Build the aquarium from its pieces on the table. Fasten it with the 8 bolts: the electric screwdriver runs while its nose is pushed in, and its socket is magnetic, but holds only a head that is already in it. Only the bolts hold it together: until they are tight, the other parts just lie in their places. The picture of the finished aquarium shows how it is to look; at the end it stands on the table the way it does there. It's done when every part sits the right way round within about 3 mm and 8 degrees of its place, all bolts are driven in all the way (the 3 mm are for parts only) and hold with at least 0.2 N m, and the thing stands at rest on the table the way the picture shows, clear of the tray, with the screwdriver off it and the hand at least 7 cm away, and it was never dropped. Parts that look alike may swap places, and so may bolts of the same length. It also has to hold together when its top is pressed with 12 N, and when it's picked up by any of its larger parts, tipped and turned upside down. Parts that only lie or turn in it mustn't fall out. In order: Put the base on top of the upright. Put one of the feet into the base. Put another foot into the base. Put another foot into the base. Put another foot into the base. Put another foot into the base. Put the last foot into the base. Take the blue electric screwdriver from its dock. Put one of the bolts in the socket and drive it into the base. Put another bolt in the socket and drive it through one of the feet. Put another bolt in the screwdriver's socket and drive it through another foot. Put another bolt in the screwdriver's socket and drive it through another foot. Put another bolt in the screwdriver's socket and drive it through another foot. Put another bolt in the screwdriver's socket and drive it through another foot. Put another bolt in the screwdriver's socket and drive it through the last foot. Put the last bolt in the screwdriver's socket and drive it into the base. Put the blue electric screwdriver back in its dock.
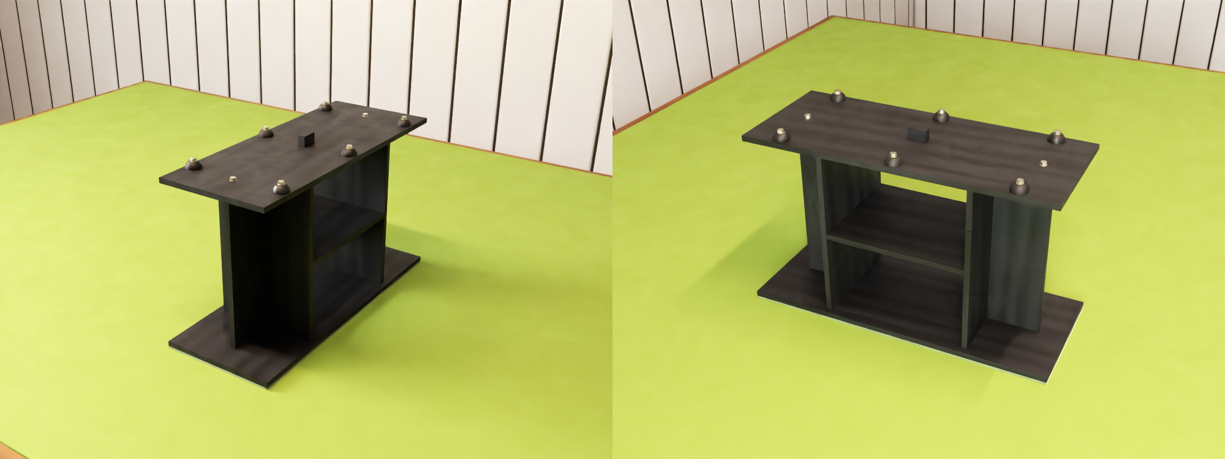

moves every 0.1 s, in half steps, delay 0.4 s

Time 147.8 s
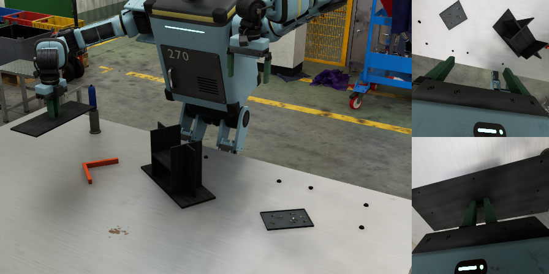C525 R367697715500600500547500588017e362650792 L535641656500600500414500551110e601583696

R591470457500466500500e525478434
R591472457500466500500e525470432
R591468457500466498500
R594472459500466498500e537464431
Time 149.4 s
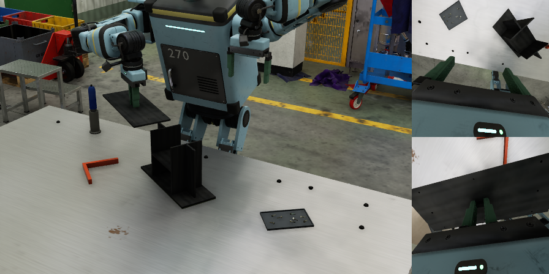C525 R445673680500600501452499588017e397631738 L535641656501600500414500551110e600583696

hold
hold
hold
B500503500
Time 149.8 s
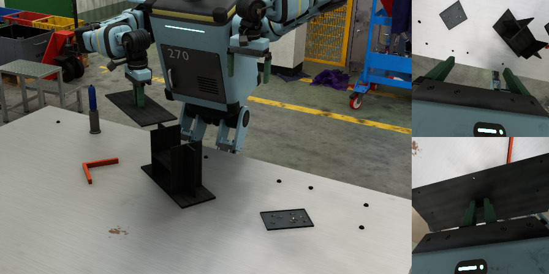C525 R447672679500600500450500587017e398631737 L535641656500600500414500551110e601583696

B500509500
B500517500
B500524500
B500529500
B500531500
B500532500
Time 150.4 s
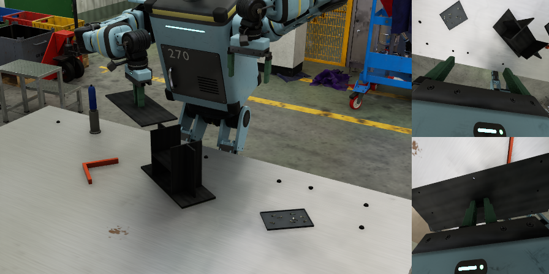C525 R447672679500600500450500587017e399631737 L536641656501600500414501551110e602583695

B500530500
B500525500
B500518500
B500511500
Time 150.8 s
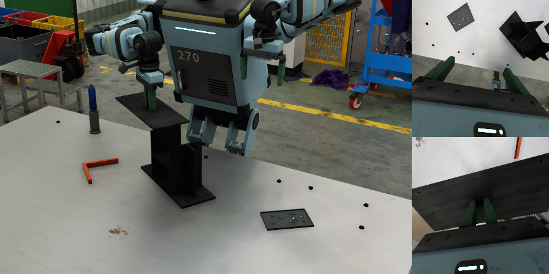C525 R460672672500600500450500587017e412631729 L548641648500600500414500551110e615583688

hold
hold
hold
hold
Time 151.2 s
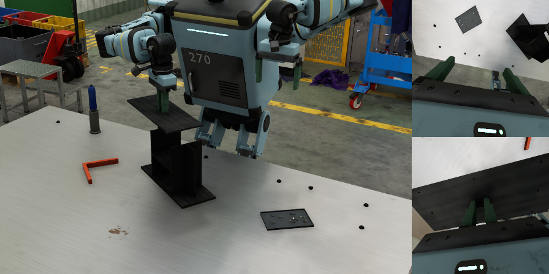C525 R468672666500600500450500587017e419631725 L556641643500600500414500551110e621583684

hold
hold
hold
hold
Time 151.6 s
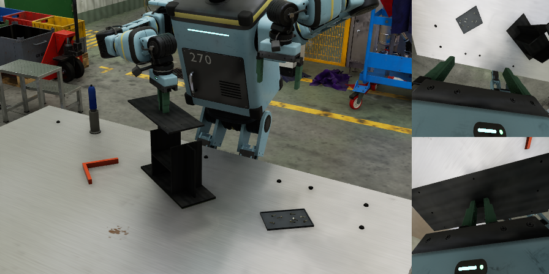C525 R468672666500600500450500587017e420631725 L556641643500600500414500551110e622583683

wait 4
R500500500
R500508500
R500520500
R502536500
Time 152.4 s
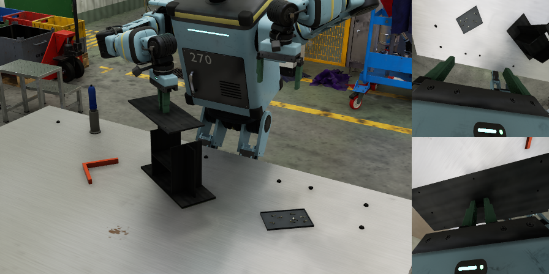C525 R468672666500600500450500587017e420631724 L557641643500600500414500551110e622583683

R502546500
R502550500
R500550500
R500540500
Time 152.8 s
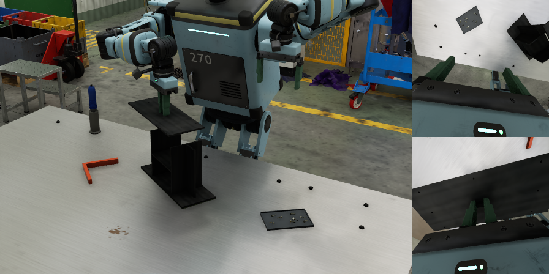C525 R468676666500600500450500587017e420634725 L557641643500600500414500551110e622583683

R500526500
R500514500
R500510500502500502500
R500506500
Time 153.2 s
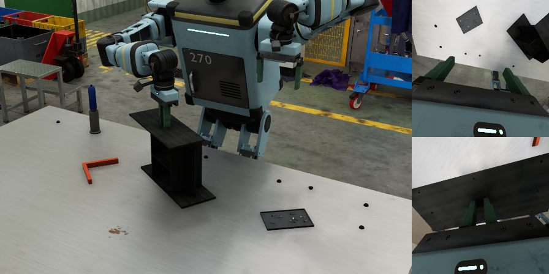C525 R469687666500600500450500587017e420639725 L557641643500600500414500551110e622583683

hold
R500500500
hold
R500500500
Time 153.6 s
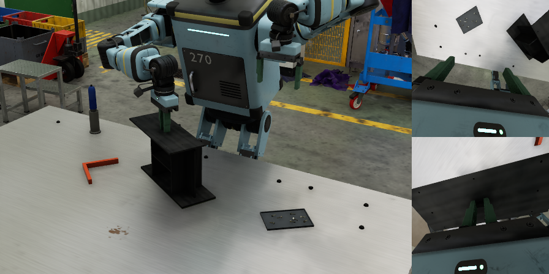C525 R469689666499600501450499587017e420641725 L557641643500600500414500551110e622583683

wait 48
R502500502
R518504511
R536510519
R538510519500498500500
R527506513e505500497
R514504507500500498500
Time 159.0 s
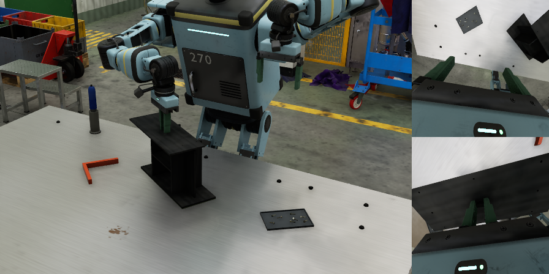C525 R469690666499600501450499587017e420641725 L557641643500600500414500551110e622583683

R507502505
R505500503
R504500501
hold
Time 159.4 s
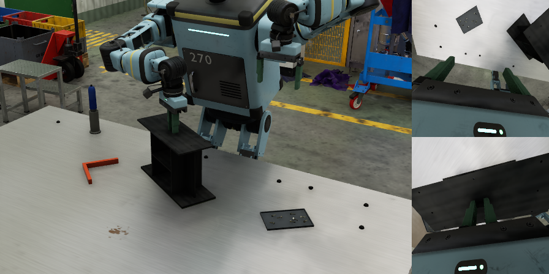C525 R476692670499600501450499586017e422642724 L557641643500600500414500551110e622583683

hold
hold
hold
hold
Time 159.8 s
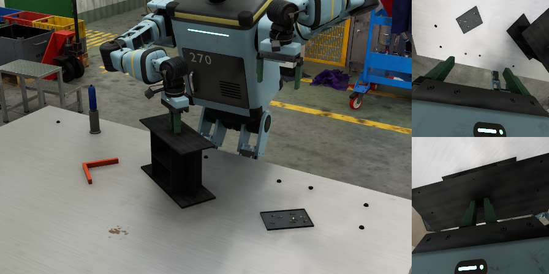C525 R477692670500600501450499587017e422642724 L557641643500600500414500551110e622583683

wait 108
R500502500
hold
R500504502
R500504502
R500504500
R500504500
R500504500
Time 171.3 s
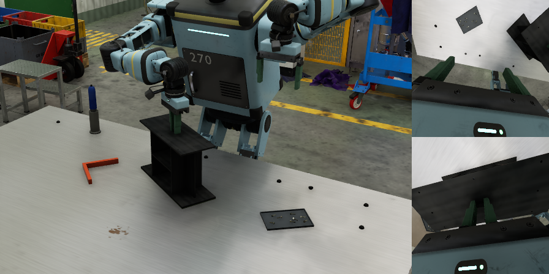C525 R477693670500600501450499587017e422643724 L557641643500600500414500551110e622583683

R500504500
R500504502
R500500500
hold
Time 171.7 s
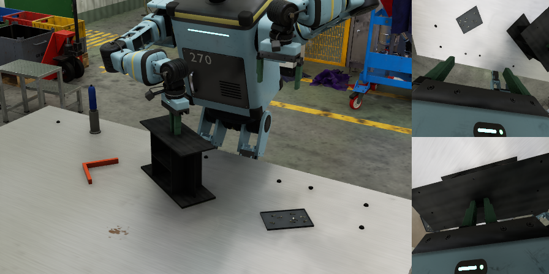C525 R477694670500600501450499587017e422643724 L557641643500600500414500551110e622583683

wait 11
Re502512502
hold
hold
hold
hold
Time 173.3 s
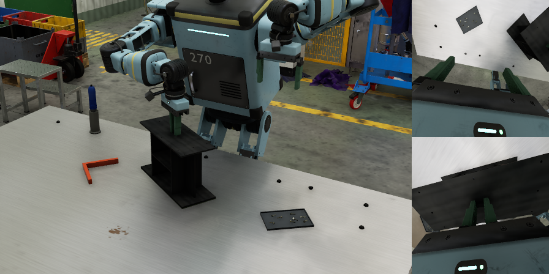C525 R477694670500600501450499587017e423644724 L557641643500600500414500551110e622583683

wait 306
L504500499
L509500496500498500500
L513498495498496502500
L517498495498494502500e512504510
L523500493498492502500
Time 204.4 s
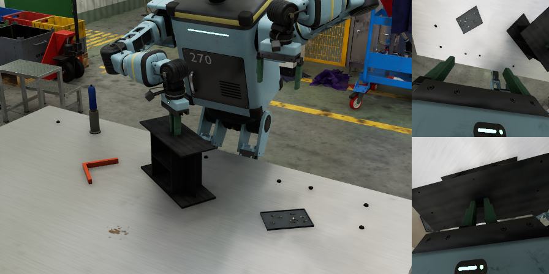C525 R477694670500600501450499587017e423645724 L557641643500600500414500551110e622583683

L525500491498492502500e515504513
L529500490498492502500
L533500489498490502500e522510516
L537504491501490504500e524514518
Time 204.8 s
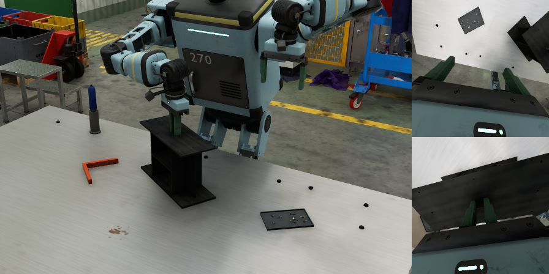C525 R477694670500600501450499587017e423645725 L561640642499600499412500547110e626585685

L539504490501490504500
L539506492499488504500e526522517
L539508492499488506500e527522521
L539512492502488508500
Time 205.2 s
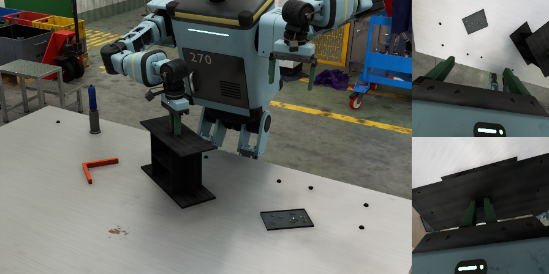C525 R477694670500600501450499587017e423645725 L566641640497600498409498541110e629586688

L539516492501490506500
L535520493501490506500
L532524496504490507500
L530526496504492507500e523536512
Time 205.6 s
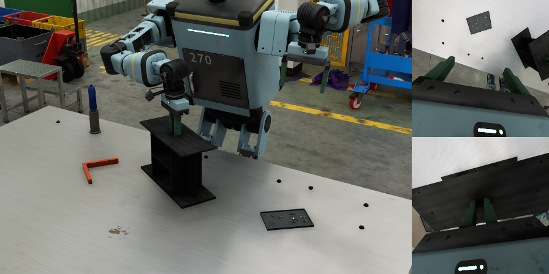C525 R477694670500600501450500587017e423645724 L576643638491600498406493533110e636593692

L525528495504494507500e520542508
L520532496504494509500e517544503
L513536495506496509500e514546499
L507534495504498507500e511546496
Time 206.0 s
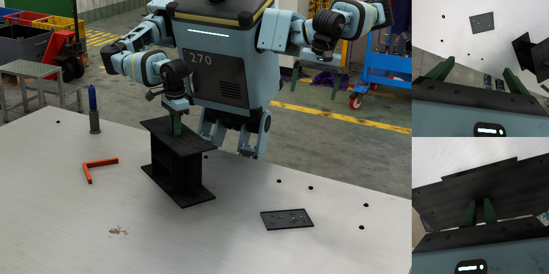C525 R477694670500600501450499587017e423645724 L583648637486599499404487526110e642601695

L501538496505500507500e506548491
L495534495505500507500e504544487
L489536494505502505500e499544484
Re500498502 L482532493503504504500e496540480
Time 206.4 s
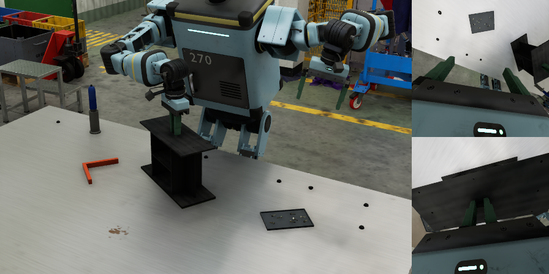C525 R477694670500600501450500587017e423645724 L586655636479598502405479522110e645611695

L478534494505506503500
R500500500 L476524491503508504500e489528478
Re500502500 L472532493504508501500
L470522492502510500500e484528471
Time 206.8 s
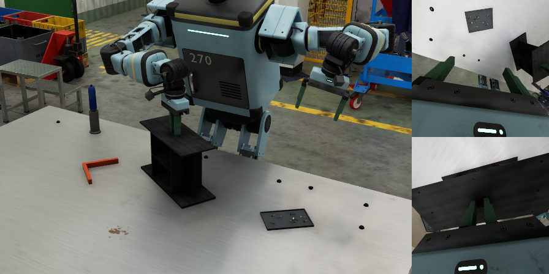C525 R477694670500600501450499587017e422646724 L584663635475597506406474523110e645620692

Re503492504 L471512489498510498500
L468524492501510496500
L469508488497510496500e480508471
Re500502500 L472514491499510494500e478504472
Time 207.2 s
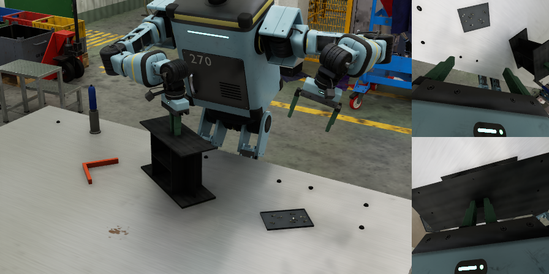C525 R477693670500600500450500586017e422645724 L578667632474596509408473528110e642625686

L475502489497510495500
L473496489496512493500
L472480483492512491500e476478472
L477494486494510489500
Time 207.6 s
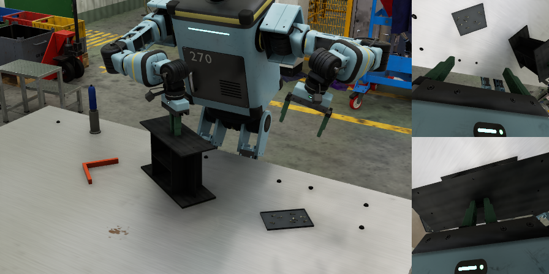C525 R477694670500600501450500587017e423645725 L573671631477597510410475535110e638628681

L485496489494508491500e482482481
L490498490496506491500
L491490487494506491500e485482485
L492492489494506491500
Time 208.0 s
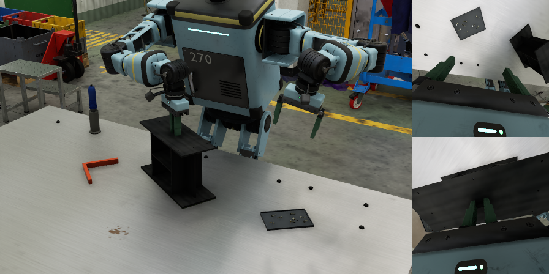C525 R477694670500600501450500587017e423645725 L568671628484598509411481542110e634627676

L493490487495504493500e487480488
L496492489495504493500
L498490490495504493500
L499492494496504493500e491484494
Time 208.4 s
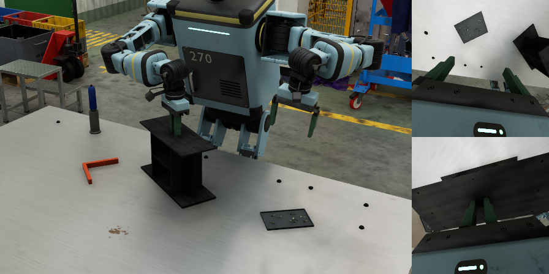C525 R477694670500600501450499587017e423644725 L565670626492600506413490547110e629623671

Re498502498 L501494494497502495500
L501494494495500497500e495486497
L501498496497500496500
L499488494498502498500
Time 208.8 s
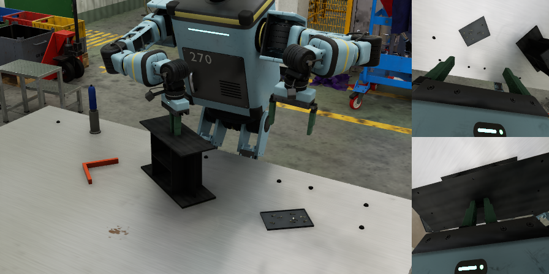C525 R477694670500600501450499587017e423645725 L565668624497600503413496550110e627621670

hold
L500500500500500498500
hold
hold
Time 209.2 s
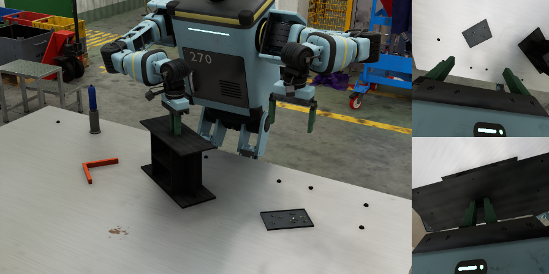C525 R477694670500600501450499587017e423644725 L565666622499600500414499550110e626618669

hold
hold
hold
hold
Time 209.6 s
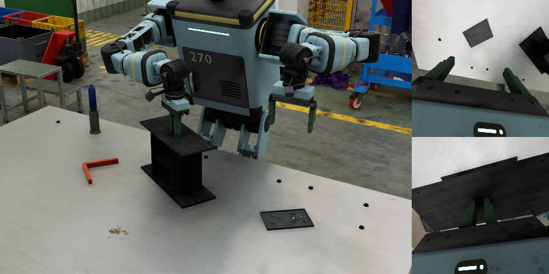C525 R477694670500600501450499587017e423644725 L565667622501600500414500551110e626618669

hold
hold
hold
R500500500500500500517
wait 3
R500492500 L507508496500500500460
R500472500 L521522492500500500460
R489452504500498500500 L540542486500500500460
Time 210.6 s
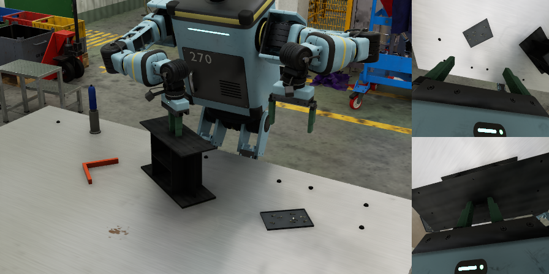C525 R477694670500600501450499587034e423644725 L565667622501600500414500551110e626618669

R467442517500494500500 L557562478500500500460
R443450530500488500500 L569574476500500500460
R424466540500486500500 L573576475500500500467
R417480543500484500500 L573576475
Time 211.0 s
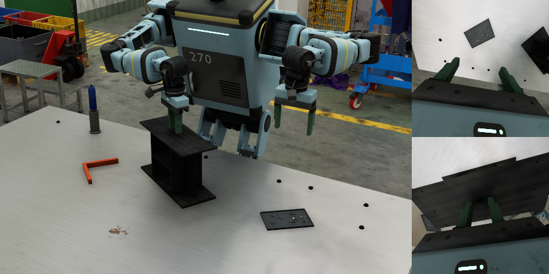C525 R477690670500600501450500586034e423643725 L568670621501600500414500551083e627619669

R413484546500484500500 L573576477
R415486546502484500500 L571576478
R413486546502484500500 L571576476498500500500
R411486546500484502500e442488567 L572576473
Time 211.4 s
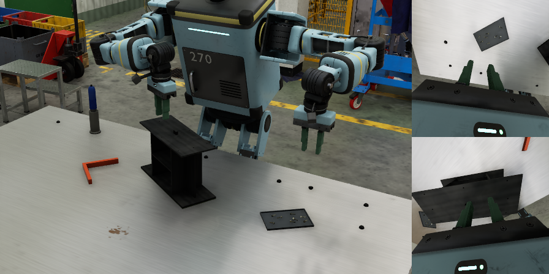C525 R461680678500600500441500581034e409639734 L585688615500600501414500551028e633625674

R411486546500484502500 L572576473e495508493
R413486546500484500500 L573576475
R415484546500482500500 L570570474
R415490546502484500500 L567580478
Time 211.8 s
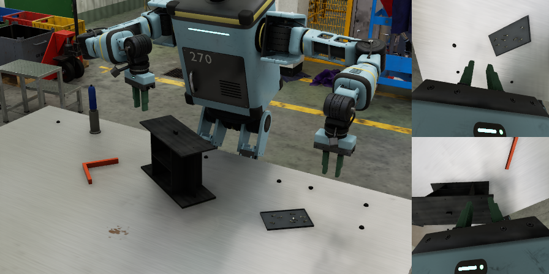C525 R443677688500600500432500573034e396638748 L600704610500600501414500551028e634629676

R413488544502484500500 L559582478
R413488546500484500500 L547580482
R415488546500484502500 L525564491
R423488542500486502500 L507548496
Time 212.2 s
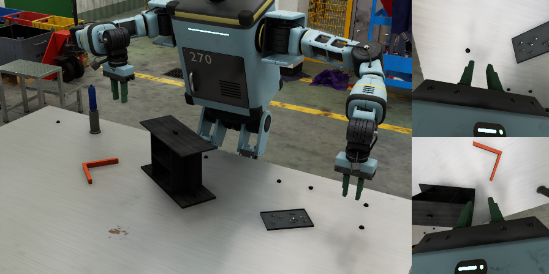C525 R424674698500600500423500564034e387636764 L615721605500600501414500551028e630631672

R439490533500490500500 L500532500
R459494520500492500500 L498520500
R478496511 L498512498
R489500504 L500508500
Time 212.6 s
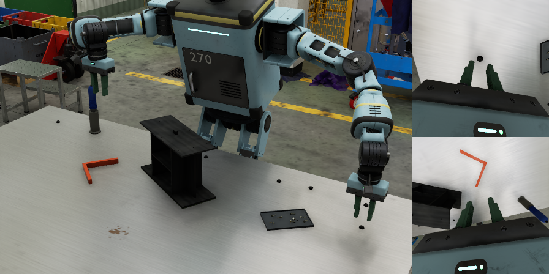C525 R406671708500600500416500554034e382634779 L622735603500600501414500551028e623638667

R496500501 L500506500
hold
hold
R500500500 L500500500
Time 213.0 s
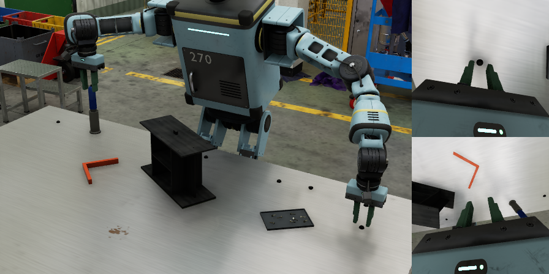C525 R400671711500600500414500551034e381634784 L622738603500600500414500551028e622640666

hold
R500500500500498500500
hold
hold
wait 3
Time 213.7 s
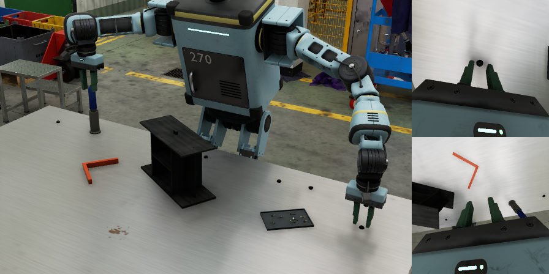C525 R400671711500600500414500551034e381634784 L622739603500600500414500551028e622640666

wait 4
L500502500
L500504500
L500504500
L500504500
L500504498
L500504498
L500504500
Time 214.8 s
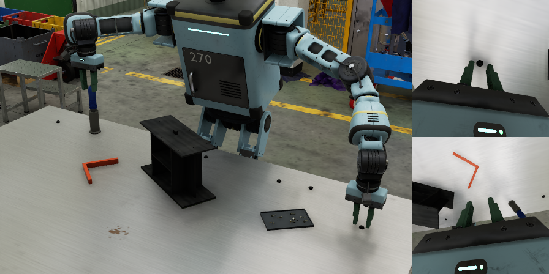C525 R400671711500600500414500551034e381634784 L622739603500600500414500551028e621640666

L502504500
L502504500
L500504498
L500504498
